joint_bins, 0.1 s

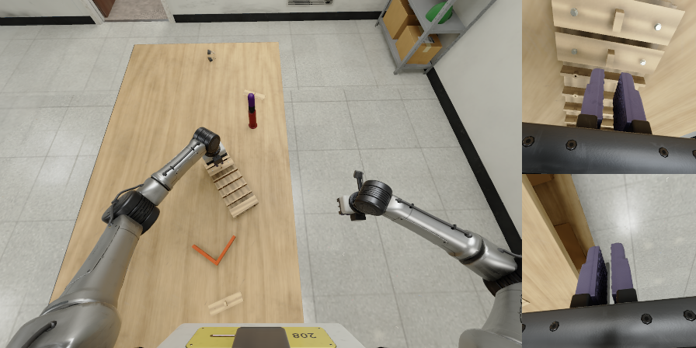R joints 24 62 -55 125 53 -84 55, 341 -301 949, 1 1 -100, 0 -100 -1, 9. L joints 44 22 -57 64 49 -81 -116, 576 195 854, -2 -2 -100, 53 -85 0, 14. Torso joints 488. Base. Head 0 69. Camera 216 0 1612, 37 0 -93, 0 -100 0

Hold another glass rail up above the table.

128 128 128 128 128 128 128 26 129 129 128 130 129 126 129 86 128 128 128 128 128 128
